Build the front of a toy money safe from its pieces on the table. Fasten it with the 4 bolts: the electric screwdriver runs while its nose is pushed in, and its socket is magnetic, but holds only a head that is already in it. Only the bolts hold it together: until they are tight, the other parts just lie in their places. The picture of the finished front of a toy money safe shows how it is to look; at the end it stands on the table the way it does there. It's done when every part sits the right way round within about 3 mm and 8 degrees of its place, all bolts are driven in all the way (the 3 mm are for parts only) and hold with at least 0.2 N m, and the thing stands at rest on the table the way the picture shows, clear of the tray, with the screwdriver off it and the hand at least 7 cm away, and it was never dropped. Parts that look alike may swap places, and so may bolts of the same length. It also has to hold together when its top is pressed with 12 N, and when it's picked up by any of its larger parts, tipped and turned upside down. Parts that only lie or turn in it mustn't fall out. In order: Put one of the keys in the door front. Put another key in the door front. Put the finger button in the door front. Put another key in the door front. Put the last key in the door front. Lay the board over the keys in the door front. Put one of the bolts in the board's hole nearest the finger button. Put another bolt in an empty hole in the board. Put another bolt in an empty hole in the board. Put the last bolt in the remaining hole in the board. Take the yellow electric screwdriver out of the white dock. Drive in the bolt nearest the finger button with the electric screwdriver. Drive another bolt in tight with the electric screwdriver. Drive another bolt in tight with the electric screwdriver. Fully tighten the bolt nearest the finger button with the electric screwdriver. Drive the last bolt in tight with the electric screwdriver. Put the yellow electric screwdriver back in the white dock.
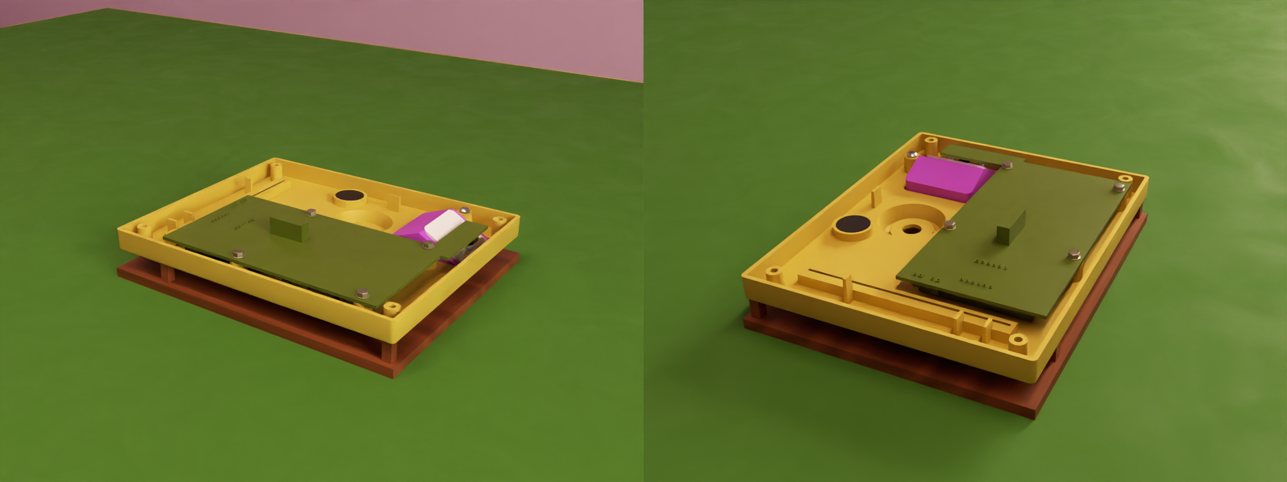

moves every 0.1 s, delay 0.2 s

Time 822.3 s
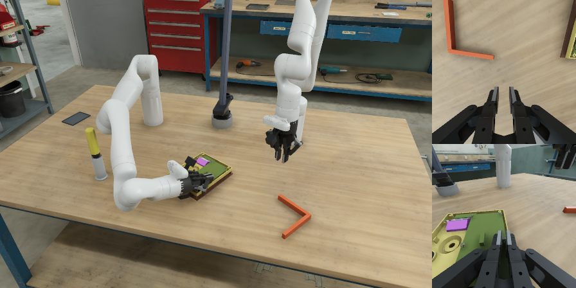C533 R493691484570531564567501426006e410640502 L555669482499600498425501566018e578532532

hold
hold
hold
hold
hold
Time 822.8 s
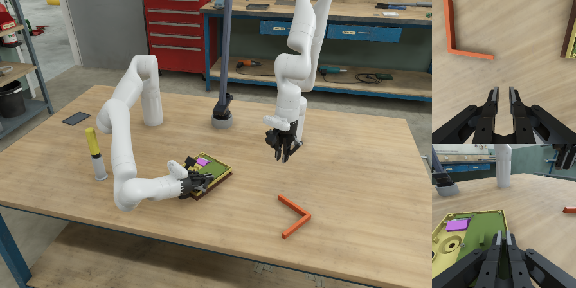C533 R493691484570531564567501426006e411639501 L555669482499600498425501566018e578532532

hold
hold
hold
hold
hold
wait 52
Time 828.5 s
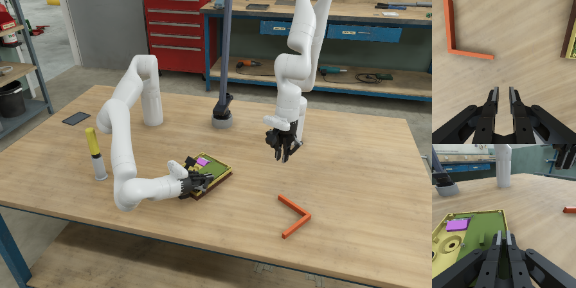C533 R493691484570531564567501426006e411639501 L555669482499600498425501566018e578532532

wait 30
Re503497500
hold
hold
hold
hold
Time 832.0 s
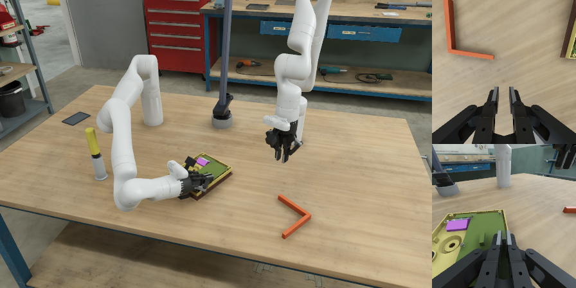C533 R493691484570531564567502426006e411638501 L555669482499600498425501566018e578532532

hold
hold
hold
hold
hold
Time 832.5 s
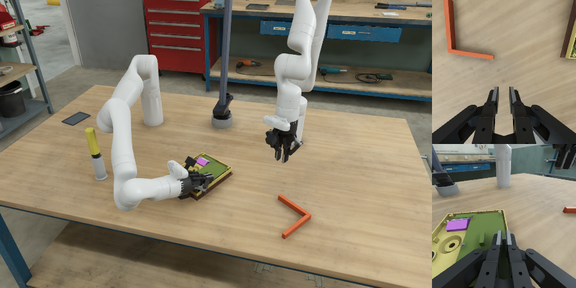C533 R493691484570531564567501426006e411638501 L555669482499600498425501566018e578532532

hold
hold
hold
hold
hold
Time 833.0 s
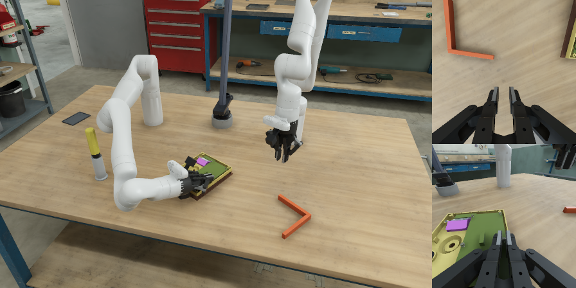C533 R493691484570531564567501426006e411638501 L555669482499600498425501566018e578532532

hold
hold
hold
hold
hold
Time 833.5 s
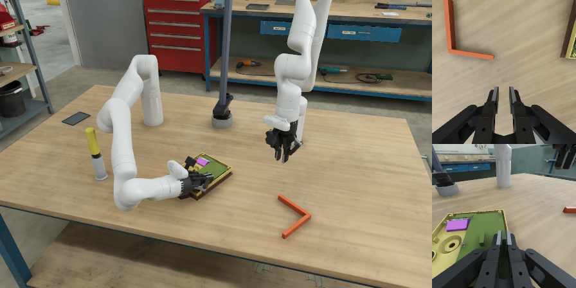C533 R493691484570531564567501426006e411638501 L555669482499600498425501566018e578532532

hold
hold
hold
hold
hold
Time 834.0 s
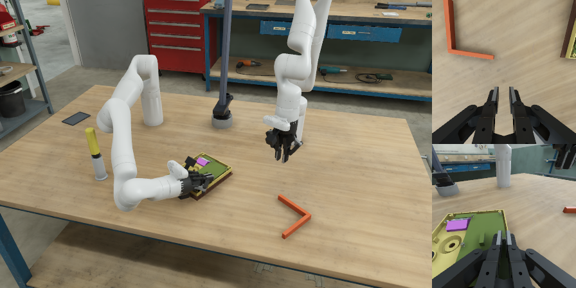C533 R493691484570531564567501426006e411638501 L555669482499600498425501566018e578532532

hold
hold
hold
hold
hold
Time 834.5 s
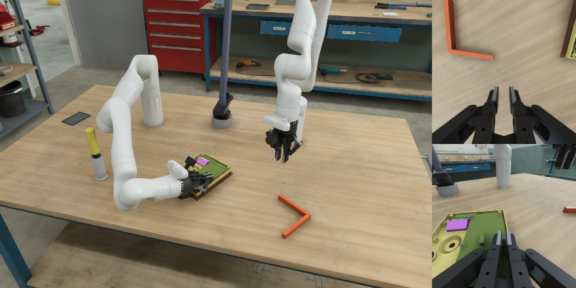C533 R493691484570531564567501426006e411638501 L555669482499600498425501566018e578532532

hold
hold
hold
hold
hold
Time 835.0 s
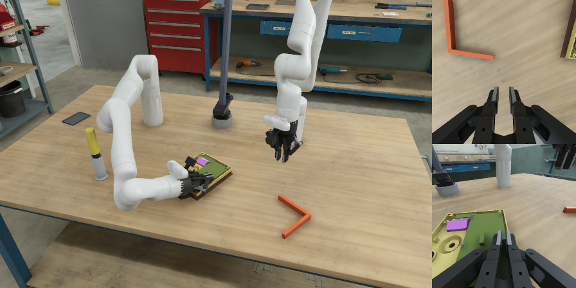C533 R493691484570531564567501426006e411638501 L555669482499600498425501566018e578532532

hold
hold
hold
hold
hold
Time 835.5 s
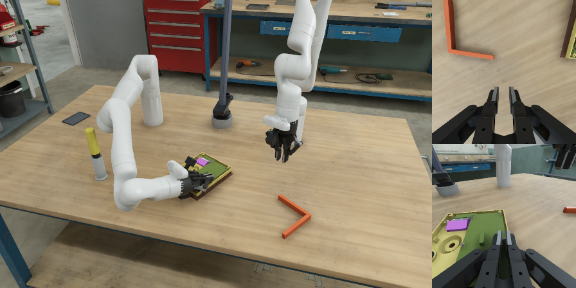C533 R493691484570531564567501426006e411638501 L555669482499600498425501566018e578532532

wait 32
R501500501
hold
hold
hold
hold
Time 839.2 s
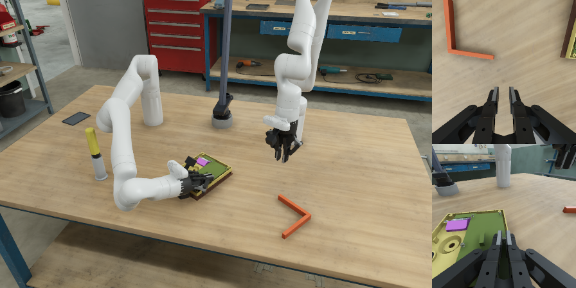C533 R493691484571532564567501425006e411638501 L555669482499600498425501566018e578532532

hold
hold
hold
hold
hold
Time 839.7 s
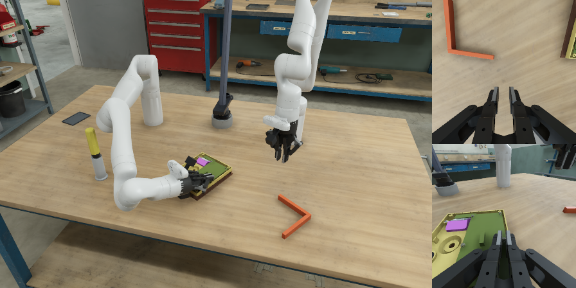C533 R493691484570531564567501425006e411638501 L555669482499600498425501566018e578532532

hold
hold
hold
hold
hold
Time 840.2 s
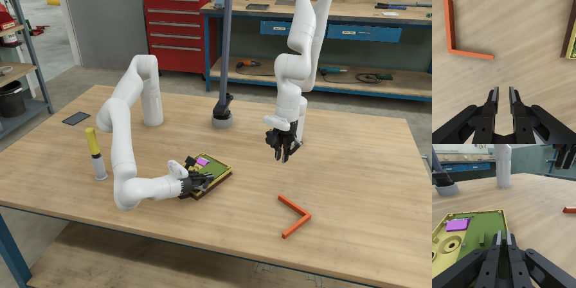C533 R493691484570531564567501425006e411638501 L555669482499600498425501566018e578532532

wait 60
R501501501
hold
hold
hold
hold
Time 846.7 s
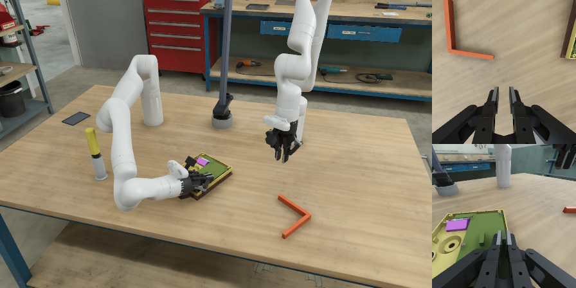C533 R493691484570531564567501425006e411638501 L555669482499600498425501566018e578532532

hold
hold
hold
hold
hold
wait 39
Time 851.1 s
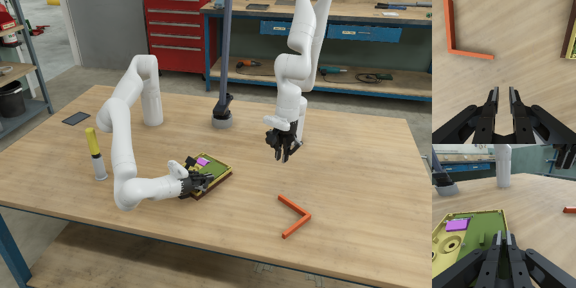C533 R493691484570531564567501425006e411638501 L555669482499600498425501566018e578532532

hold
hold
hold
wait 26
R501501502
hold
